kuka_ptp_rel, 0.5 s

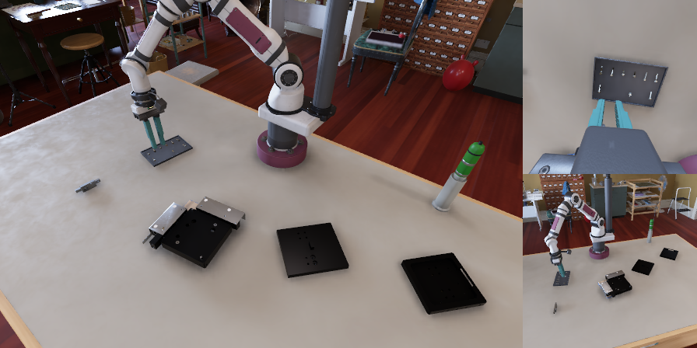R joints 51 40 101 -4 51 27, 272 -299 64, 5 11 -99, -99 15 -4, 18. Camera 693 424 652, -59 -43 -68, -60 80 1

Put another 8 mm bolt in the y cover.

PTP_REL {A1 1.83, A2 3.52, A3 1.04, A4 -4.44, A5 -8.66, A6 4.42}
